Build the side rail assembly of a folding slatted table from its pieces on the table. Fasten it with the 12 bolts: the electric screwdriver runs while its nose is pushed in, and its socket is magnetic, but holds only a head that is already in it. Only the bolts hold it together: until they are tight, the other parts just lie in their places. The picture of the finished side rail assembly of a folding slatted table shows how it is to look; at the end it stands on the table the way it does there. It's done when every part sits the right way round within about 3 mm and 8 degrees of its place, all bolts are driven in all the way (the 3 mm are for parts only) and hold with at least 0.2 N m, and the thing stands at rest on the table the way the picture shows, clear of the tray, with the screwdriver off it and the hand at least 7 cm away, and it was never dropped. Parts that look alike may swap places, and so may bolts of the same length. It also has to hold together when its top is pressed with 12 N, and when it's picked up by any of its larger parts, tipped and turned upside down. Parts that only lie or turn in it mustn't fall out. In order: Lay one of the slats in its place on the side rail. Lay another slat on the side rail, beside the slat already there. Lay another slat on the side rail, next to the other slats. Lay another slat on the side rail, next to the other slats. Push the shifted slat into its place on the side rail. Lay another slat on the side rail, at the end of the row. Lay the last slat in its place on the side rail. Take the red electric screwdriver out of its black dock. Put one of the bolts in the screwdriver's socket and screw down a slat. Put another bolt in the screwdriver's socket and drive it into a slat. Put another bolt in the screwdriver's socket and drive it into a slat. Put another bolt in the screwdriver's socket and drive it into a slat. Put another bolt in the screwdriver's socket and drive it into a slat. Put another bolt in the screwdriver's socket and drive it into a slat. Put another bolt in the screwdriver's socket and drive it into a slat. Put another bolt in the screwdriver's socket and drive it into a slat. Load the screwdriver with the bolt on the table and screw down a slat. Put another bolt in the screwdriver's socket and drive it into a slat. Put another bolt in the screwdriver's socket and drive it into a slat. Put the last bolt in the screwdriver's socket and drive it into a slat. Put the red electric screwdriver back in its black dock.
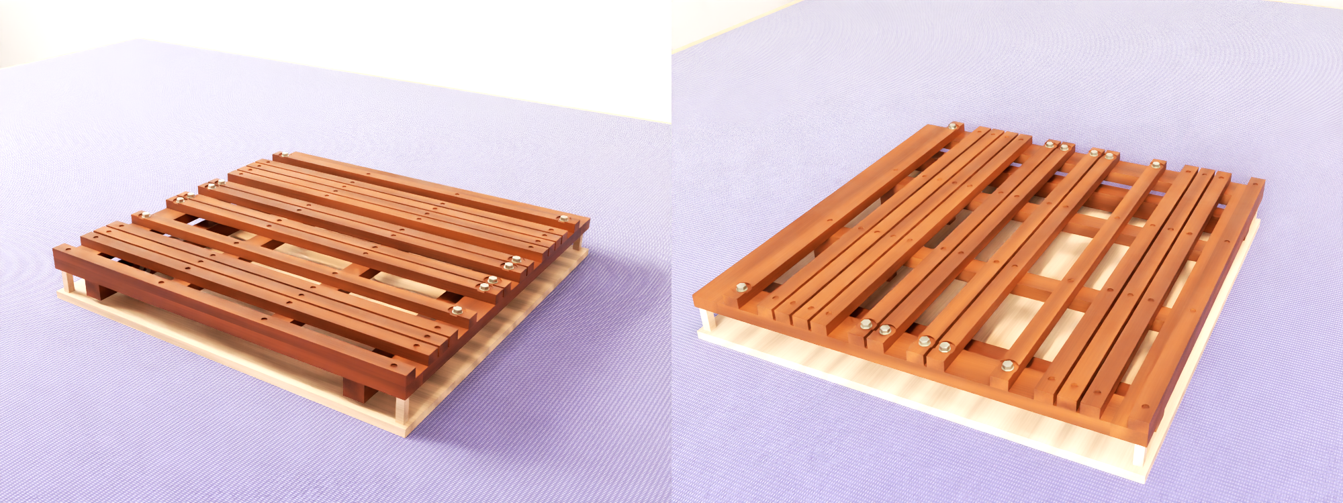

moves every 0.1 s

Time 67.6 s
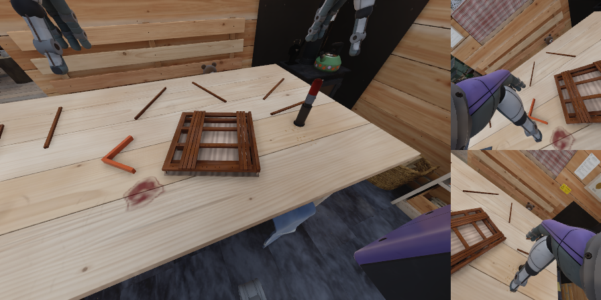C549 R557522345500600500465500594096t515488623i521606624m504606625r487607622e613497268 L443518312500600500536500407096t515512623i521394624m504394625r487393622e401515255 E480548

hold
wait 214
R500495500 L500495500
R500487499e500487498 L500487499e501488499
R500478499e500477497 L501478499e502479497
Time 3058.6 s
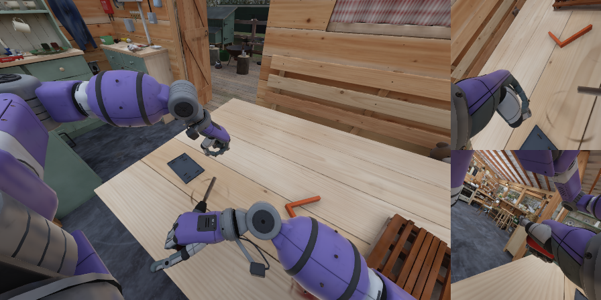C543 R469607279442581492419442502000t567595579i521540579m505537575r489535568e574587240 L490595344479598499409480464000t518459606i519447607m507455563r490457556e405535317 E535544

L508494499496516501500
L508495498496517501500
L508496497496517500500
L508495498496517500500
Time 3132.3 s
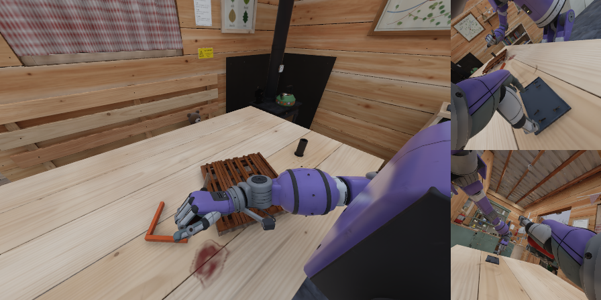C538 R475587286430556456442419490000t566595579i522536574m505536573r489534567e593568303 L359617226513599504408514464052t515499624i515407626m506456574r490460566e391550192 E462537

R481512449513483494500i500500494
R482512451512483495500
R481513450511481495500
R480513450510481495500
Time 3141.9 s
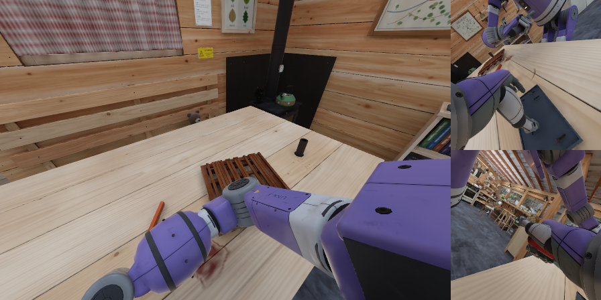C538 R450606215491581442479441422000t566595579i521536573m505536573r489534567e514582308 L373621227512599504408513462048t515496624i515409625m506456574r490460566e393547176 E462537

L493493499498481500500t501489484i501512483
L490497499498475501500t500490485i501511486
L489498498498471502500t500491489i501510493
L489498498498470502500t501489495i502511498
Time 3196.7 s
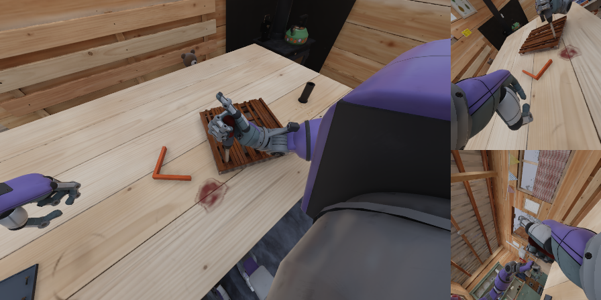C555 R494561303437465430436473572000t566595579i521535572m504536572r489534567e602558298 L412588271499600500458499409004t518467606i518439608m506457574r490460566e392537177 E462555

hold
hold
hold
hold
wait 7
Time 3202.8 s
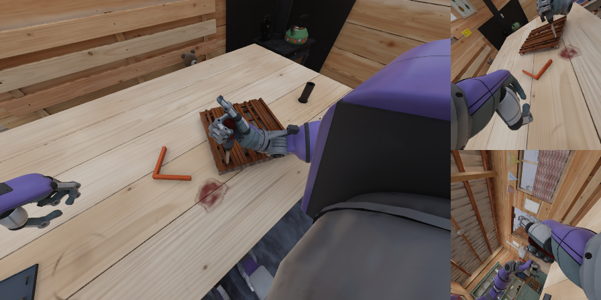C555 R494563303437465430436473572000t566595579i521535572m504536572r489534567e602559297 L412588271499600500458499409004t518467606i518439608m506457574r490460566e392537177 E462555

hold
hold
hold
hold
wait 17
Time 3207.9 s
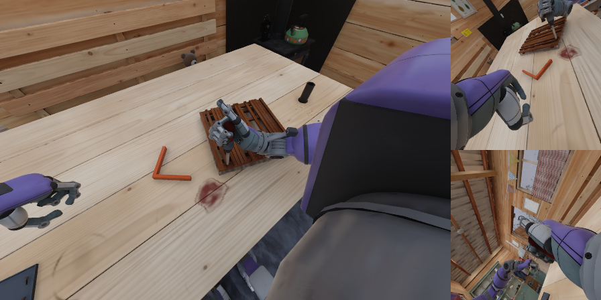C555 R494565302437466430435473571000t567594579i521535572m504536572r489534567e601560297 L412588271499600500458499409004t518467606i518439608m506457574r490460566e392537176 E462555

hold
hold
hold
hold
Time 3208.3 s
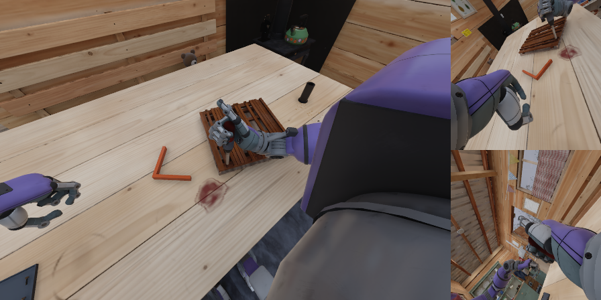C555 R494565302437466430436473571000t567594579i521535572m504536572r489534567e601560297 L412588271499600500458499409004t518467606i518439608m506457574r490460566e392537177 E462555

hold
hold
hold
hold
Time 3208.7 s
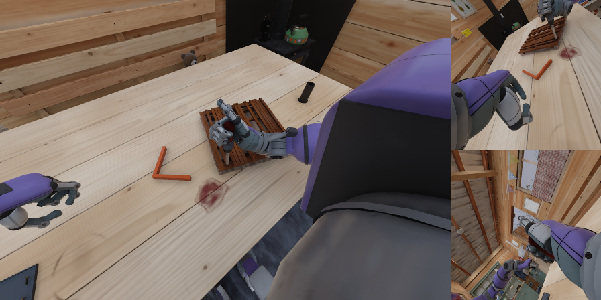C555 R494565302437466430436473571000t567594579i521535572m504536572r489534567e601560297 L412588271499600500458499409004t518467606i518439608m506457574r490460566e392537177 E462555

hold
hold
R500500500
R500502500
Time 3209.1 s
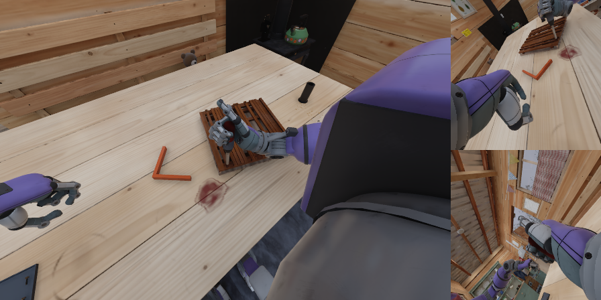C555 R494565302437466430435473571000t567594579i521535572m504536572r489534567e601560297 L412588271499600500458499409004t518467606i518439608m506457574r490460566e392537177 E462555

R500504500
R500504499
R500505499
hold
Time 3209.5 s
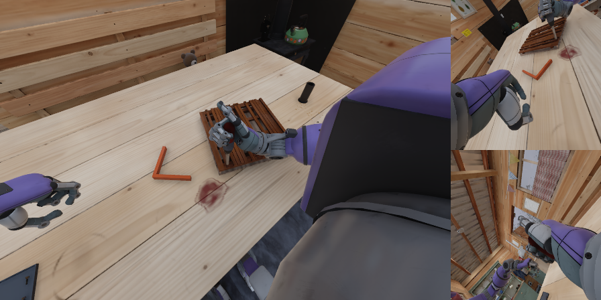C555 R494566302437466430435472571000t567594579i521535572m504536572r489534567e601561297 L412588271499600500458499409004t518467606i518439608m506457574r490460566e392537177 E462555

hold
R500503500
hold
R500504501
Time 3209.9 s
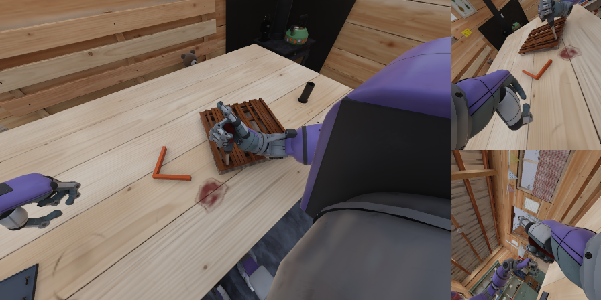C555 R494567302437466430435472571000t567594579i521535572m504536572r489534567e601561297 L412588271499600500458499409004t518467606i518439608m506457574r490460566e392537177 E462555

hold
hold
hold
hold
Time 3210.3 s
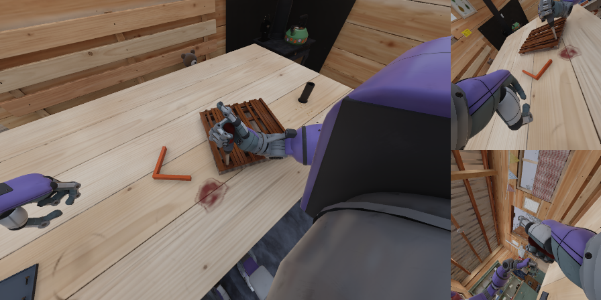C555 R494567302437466430435473571000t567594579i521535572m504536572r489534567e601561297 L412588271499600500458499409004t518467606i518439608m506457574r490460566e392537177 E462555

R500504500
hold
hold
hold
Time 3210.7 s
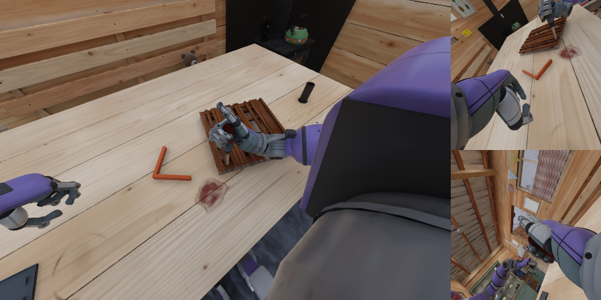C555 R494567302437467430435472571000t567594579i521535572m504536572r489534567e601561297 L412588271499600500458499409004t518467606i518439608m506457574r490460566e392537177 E462555

hold
R500504501
hold
hold
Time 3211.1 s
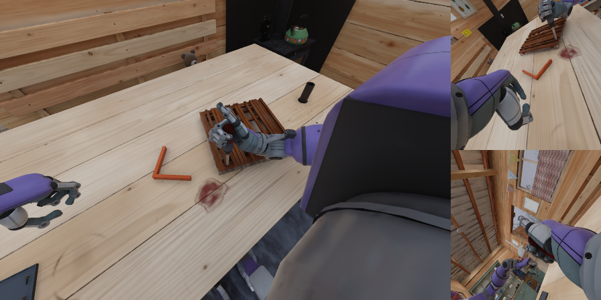C555 R494567302437466430435473571000t567594579i521535572m504536572r489534567e601562297 L412588271499600500458499409004t518467606i518439608m506457574r490460566e392537177 E462555

hold
hold
hold
R501504500
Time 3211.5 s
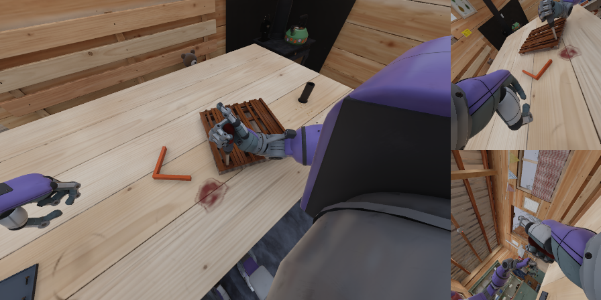C555 R494567302437466430435473571000t567594579i521535572m504536572r489534567e601562297 L412588271499600500458499409004t518467606i518439608m506457574r490460566e392537177 E462555

hold
hold
hold
R500504501
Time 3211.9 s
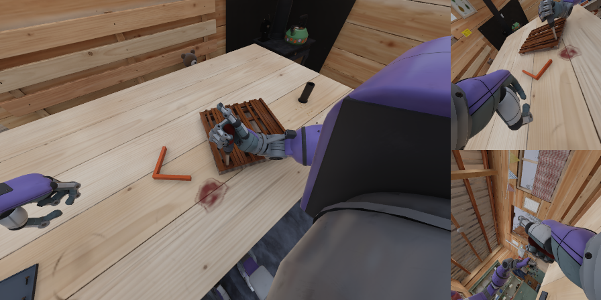C555 R494568302437467430435472571000t567594579i521535572m504536572r489534567e601562297 L412588271499600500458499409004t518467606i518439608m506457574r490460566e392537177 E462555

hold
hold
hold
hold
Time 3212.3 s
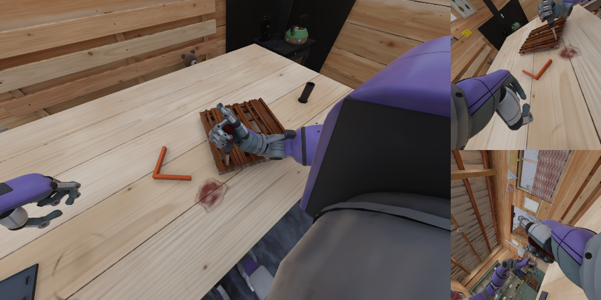C555 R494568302437467430435472571000t567594579i521535572m504536572r489534567e601562297 L412588271499600500458499409004t518467606i518439608m506457574r490460566e392537177 E462555

hold
R500504501
hold
hold
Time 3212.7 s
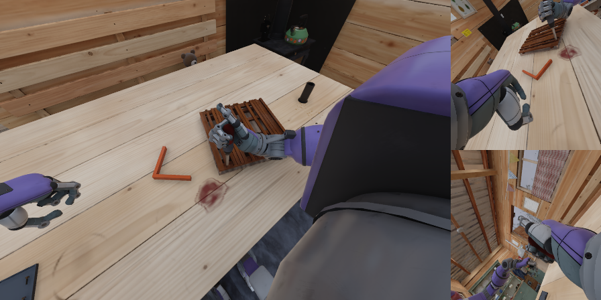C555 R494568302437466430435473571000t567594579i521535572m505536572r489534567e600562297 L412588271499600500458499409004t518467606i518439608m506457574r490460566e392537177 E462555

R501504500
hold
hold
hold
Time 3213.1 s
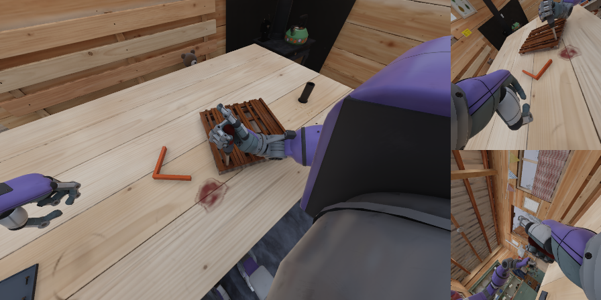C555 R494568302437467430435472571000t567594579i521535572m505536572r489534567e601562296 L412588271499600500458499409004t518467606i518439608m506457574r490460566e392537177 E462555

hold
R500504501
hold
hold
